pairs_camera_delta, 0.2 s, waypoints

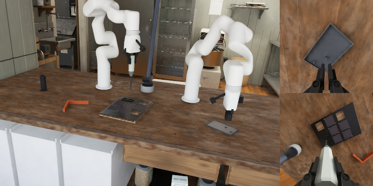R -50 -205 1446, -4 94 35, -73 21 -65, 34. L 474 122 1259, -2 94 35, 13 -35 93, 8. Camera 604, 5 -94 -35

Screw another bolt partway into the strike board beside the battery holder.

R: position x=+0 y=-1 z=+0 grip=-34 | L: position x=+11 y=+20 z=+8 rotation rx=-0.5 ry=+0.0 rz=-1.6 grip=+1
